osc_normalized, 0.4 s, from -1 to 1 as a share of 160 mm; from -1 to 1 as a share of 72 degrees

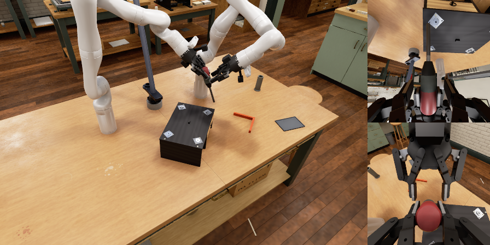R 326 131 362, 50 51 -70, 71 -70 0, 36. L 359 163 348, -53 -53 -66, 71 -71 0, 61. Camera 1112 -519 932, -62 42 -66, 54 84 2

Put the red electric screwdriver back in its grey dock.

[0.000, 0.000, 0.000, 0.000, 0.000, 0.000, 0.39, -0.088, -0.086, -0.116, 0.001, -0.002, 0.000, 0.52]
